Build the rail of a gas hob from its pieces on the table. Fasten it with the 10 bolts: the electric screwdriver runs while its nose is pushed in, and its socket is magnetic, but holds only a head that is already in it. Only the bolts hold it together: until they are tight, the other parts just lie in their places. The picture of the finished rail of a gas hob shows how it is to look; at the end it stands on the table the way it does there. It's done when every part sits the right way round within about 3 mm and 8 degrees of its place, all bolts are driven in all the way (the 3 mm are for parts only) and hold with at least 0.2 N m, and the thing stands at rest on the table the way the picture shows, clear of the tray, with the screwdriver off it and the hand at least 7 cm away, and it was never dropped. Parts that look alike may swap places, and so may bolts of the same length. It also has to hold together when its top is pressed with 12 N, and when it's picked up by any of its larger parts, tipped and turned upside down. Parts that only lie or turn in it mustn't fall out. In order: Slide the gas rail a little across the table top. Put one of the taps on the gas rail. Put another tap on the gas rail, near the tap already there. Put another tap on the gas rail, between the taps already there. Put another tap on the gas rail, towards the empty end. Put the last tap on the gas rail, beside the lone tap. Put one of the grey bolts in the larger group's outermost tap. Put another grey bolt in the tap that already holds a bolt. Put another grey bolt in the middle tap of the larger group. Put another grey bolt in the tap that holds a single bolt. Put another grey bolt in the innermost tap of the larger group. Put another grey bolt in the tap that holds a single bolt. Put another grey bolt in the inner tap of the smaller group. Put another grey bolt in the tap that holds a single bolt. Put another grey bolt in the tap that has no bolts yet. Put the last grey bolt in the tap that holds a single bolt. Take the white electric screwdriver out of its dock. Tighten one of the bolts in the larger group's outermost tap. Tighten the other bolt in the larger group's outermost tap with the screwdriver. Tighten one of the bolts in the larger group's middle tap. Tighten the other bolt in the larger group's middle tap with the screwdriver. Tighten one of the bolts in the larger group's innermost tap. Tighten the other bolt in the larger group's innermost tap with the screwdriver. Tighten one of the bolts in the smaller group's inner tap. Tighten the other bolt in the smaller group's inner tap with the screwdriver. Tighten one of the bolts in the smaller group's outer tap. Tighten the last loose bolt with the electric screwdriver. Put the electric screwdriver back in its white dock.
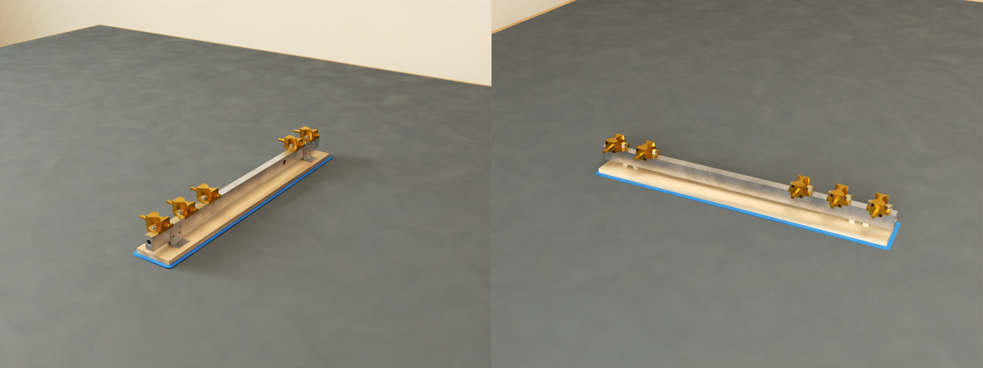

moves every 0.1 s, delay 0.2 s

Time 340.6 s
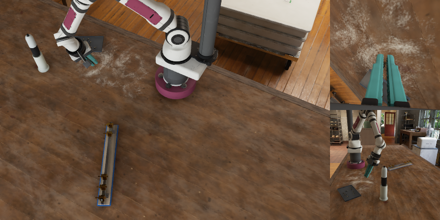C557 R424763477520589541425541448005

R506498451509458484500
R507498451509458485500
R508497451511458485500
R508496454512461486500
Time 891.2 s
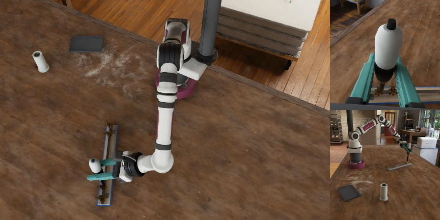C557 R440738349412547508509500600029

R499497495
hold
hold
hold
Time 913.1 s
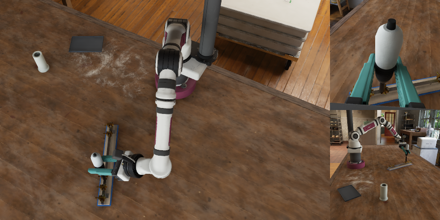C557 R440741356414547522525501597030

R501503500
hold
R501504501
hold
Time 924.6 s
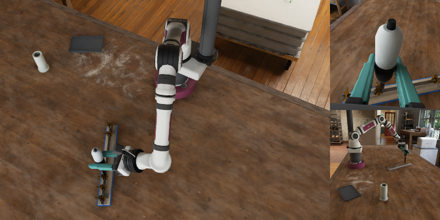C557 R440741360414547522525501597030

hold
hold
hold
hold
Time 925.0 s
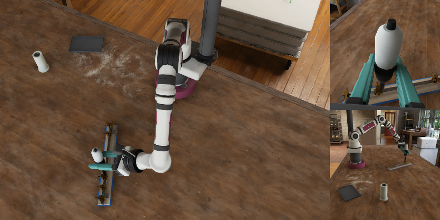C557 R440741360414547522525501597030

hold
R499503500
hold
R500503500500500500500
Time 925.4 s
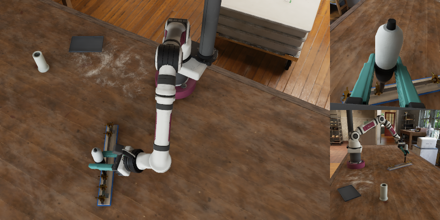C557 R440741360415547522525501597030

R500503500
R500504500
hold
hold
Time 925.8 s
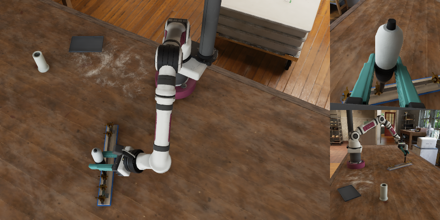C557 R440742360414547522525500597030

hold
R500503501
hold
R500503500
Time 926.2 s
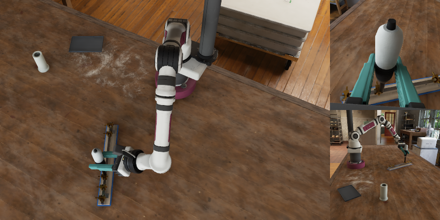C557 R440742360414547522525500597030

hold
hold
hold
hold
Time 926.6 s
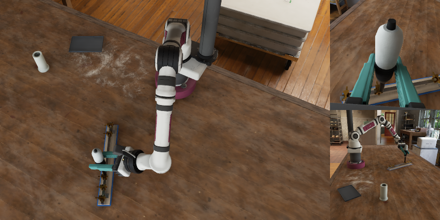C557 R440742360414547522525500597030

hold
hold
hold
hold
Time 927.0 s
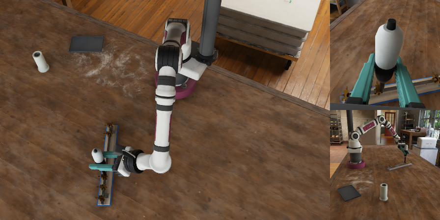C557 R440742360414547522525500597030

hold
hold
hold
hold
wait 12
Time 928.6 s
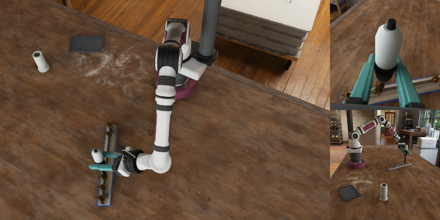C557 R440742360414547522525500597030

hold
hold
hold
hold
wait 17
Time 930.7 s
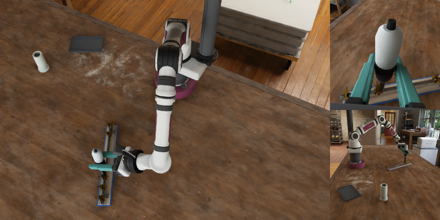C557 R440742360414547522525500597030

hold
R500502500500499500500
R500501499500498500500
R500499499500497499500
R500499499
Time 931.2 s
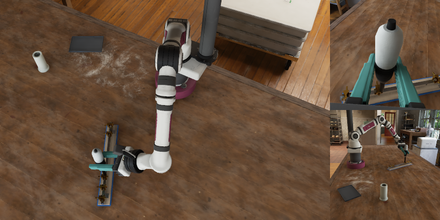C557 R440742360414547521524500597030

R500498499499499500500
R500496499
R500494499
R500491504
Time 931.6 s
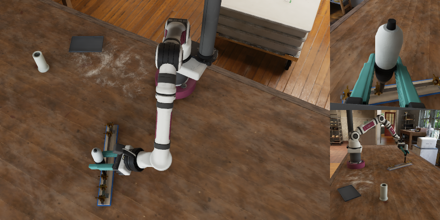C557 R440741360414547519521500598030

R501490511499501500500
R501491522500503500500
R501493534501505500500
R501495541501506500500
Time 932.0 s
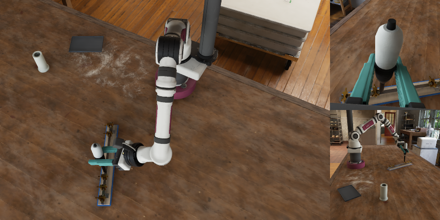C557 R440737365414547519522501597030

R501496543501507500500
R500496544501508500500
R499496546500508500500
R499497542500506500500
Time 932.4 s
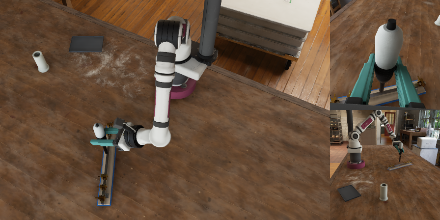C557 R440735383416547527531501595030

R500499533501505500500
R500502521501504500500
R499504511
R499503504
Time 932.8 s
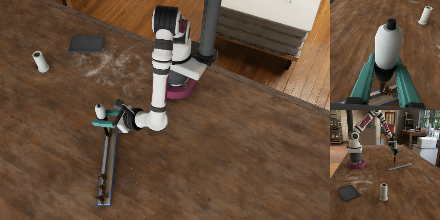C557 R440735397418547533537501593030

R500501501
hold
hold
hold
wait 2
